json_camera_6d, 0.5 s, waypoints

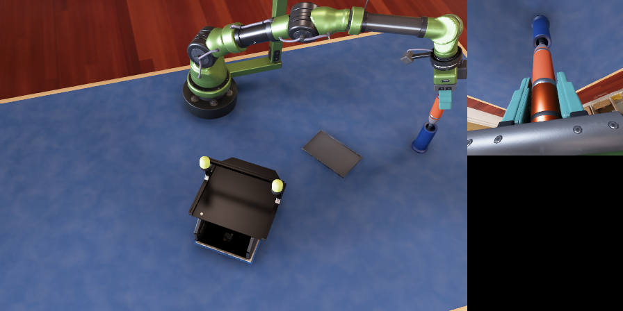R 544 -146 1168, 33 62 71, 29 -79 55, 34. Camera 1086, 0 -57 -82
{"arm": {"position": [0.544, -0.146, 1.168], "rotation": [-0.898, -0.022, 0.438, 0.286, -0.787, 0.547], "gripper": 0.034}}

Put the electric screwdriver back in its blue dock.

{"arm": {"position": [0.553, -0.129, 1.190], "rotation": [-0.916, -0.058, 0.397, 0.287, -0.788, 0.545], "gripper": 0.000}}
